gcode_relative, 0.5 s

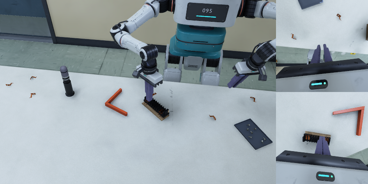R 536 -244 76, 4 4 -100, -67 -74 -6, 0. L 430 150 117, -23 -24 -94, 40 -90 14, 14. Base. Camera 1391 -180 961, -70 -10 -70, -14 99 0

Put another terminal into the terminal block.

T1 G91 G1 X2.7 Y-12.4 Z-23.6 A-2.1 B1.9 C0.2 S0.2
T2 G91 G1 X-30.6 Y78.6 Z-26.7 A12.8 B-7.1 C36.4 S13.9
